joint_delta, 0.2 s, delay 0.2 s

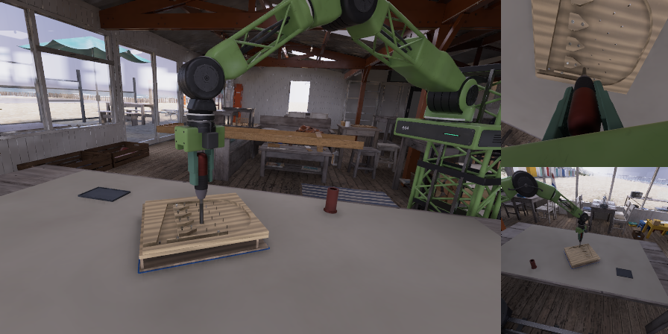R joints -14 69 57 1 55 69, 1088 255 174, -1 1 -100, -83 -56 0, 32. Torso joints 816. Base. Camera 1117 843 379, -24 -93 -26, -97 24 5

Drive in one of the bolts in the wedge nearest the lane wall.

R508516460499522493468 B500500500
